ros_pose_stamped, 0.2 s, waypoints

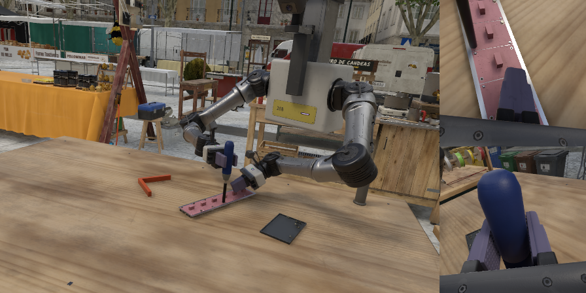R 513 42 171, 27 96 1, 96 -27 0, 32. L 429 10 45, 79 -38 -48, -43 -90 0, 0. Base. Camera 1240 689 501, -69 -66 -28, -71 70 9
right_pose: {position: {x: 0.5128, y: 0.0421, z: 0.1711}, orientation: {x: -0.558, y: -0.426, z: -0.568, w: 0.430}}
right_gripper: {position: 0.0316}
left_pose: {position: {x: 0.4287, y: 0.0100, z: 0.0452}, orientation: {x: 0.839, y: -0.190, z: 0.497, w: 0.113}}
left_gripper: {position: 0.0000}
base: {forward: 0.0000, left: 0.0000, turn_left: 0.000}

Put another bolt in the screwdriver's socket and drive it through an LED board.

right_pose: {position: {x: 0.5130, y: 0.0430, z: 0.1691}, orientation: {x: -0.558, y: -0.426, z: -0.567, w: 0.431}}
right_gripper: {position: 0.0002}
left_pose: {position: {x: 0.4275, y: 0.0105, z: 0.0415}, orientation: {x: 0.841, y: -0.191, z: 0.494, w: 0.112}}
